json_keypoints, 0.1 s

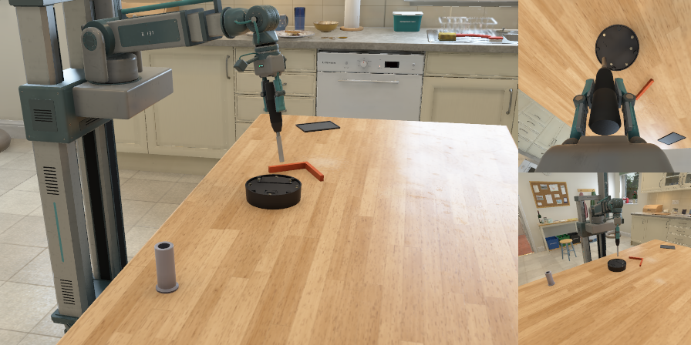R 592 -153 267, 16 -11 -98, -81 56 -19, 33. Base. Camera 954 -1681 674, -24 90 -36, 97 25 -2
{"arm": {"points": [573.2, -139.4, 384.9, 613.8, -167.4, 272.4, 570.9, -138.0, 262.1]}, "base": [0.0, 0.0, 0.000]}

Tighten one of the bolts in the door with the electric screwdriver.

{"arm": {"points": [579.9, -99.3, 349.8, 618.0, -124.6, 236.8, 582.6, -101.4, 228.0]}}
